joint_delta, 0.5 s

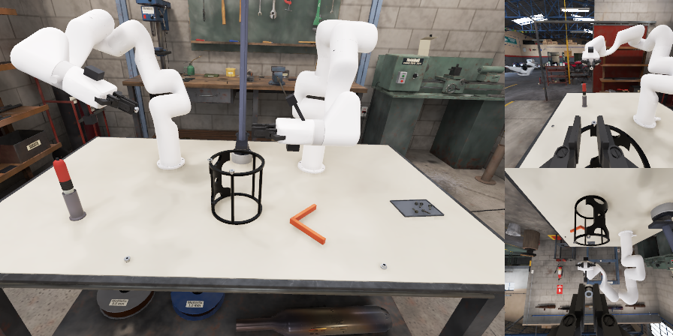R joints 45 -31 -63 124 34 88 -107, 413 -315 365, -1 89 -45, -100 -1 1, 10. L joints 32 -4 -29 142 91 87 -138, 429 67 306, -1 -100 0, -100 1 0, 21. Camera 1145 40 559, -89 1 -46, 0 100 3

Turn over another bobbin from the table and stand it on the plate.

R605510512616701364423490
